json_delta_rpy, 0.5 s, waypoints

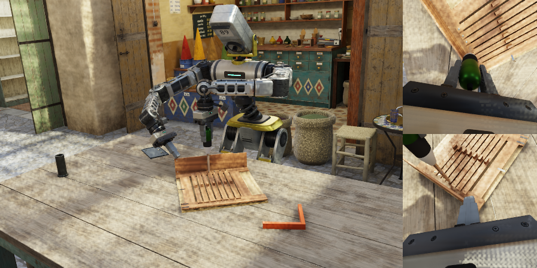R 564 -11 102, 0 71 -71, 100 -1 0, 0. L 495 102 175, 1 0 -100, 100 0 1, 36. Base. Camera 1705 1019 677, -75 -59 -30, -60 80 -6

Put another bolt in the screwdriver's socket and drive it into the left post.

{"right": {"position": {"x": -0.5, "y": 0.0, "z": -2.2}, "rotation": {"roll": -0.2, "pitch": 0.1, "yaw": 0.0}}, "left": {"position": {"x": 0.0, "y": -1.0, "z": -1.2}, "grip": 0.23}}
